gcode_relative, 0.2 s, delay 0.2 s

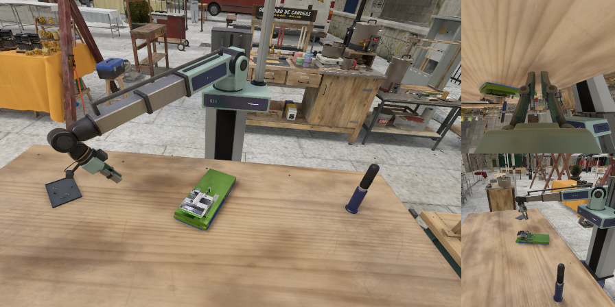R 593 -403 67, -23 49 -84, -90 -43 0, 11. Base. Camera 1270 -1 686, -82 3 -57, -1 100 8

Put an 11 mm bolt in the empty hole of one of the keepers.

G91 G1 X-4.1 Y-18.9 Z-3.9 A3.5 B0.4 C-13.9 S10.6
